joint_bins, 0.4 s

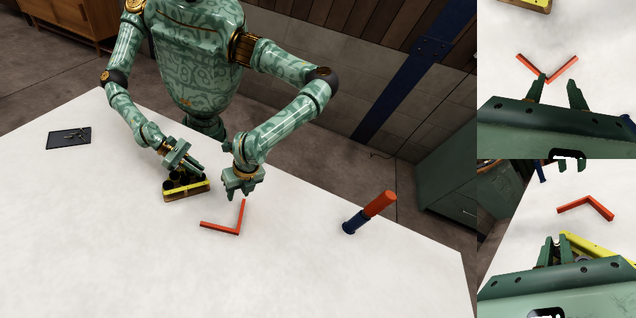R joints 67 -5 -81 66 -89 40 -63, 447 263 74, -11 90 -43, 99 10 -4, 14. L joints 125 67 -126 95 -108 89 -133, 497 435 132, 0 0 -100, -76 65 0, 43. Torso joints 253. Base. Camera 852 522 711, -63 -19 -75, -44 89 14

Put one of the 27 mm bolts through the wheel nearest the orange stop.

127 126 128 125 129 128 125 0 128 128 128 128 128 128 128 100 128 128 128 128
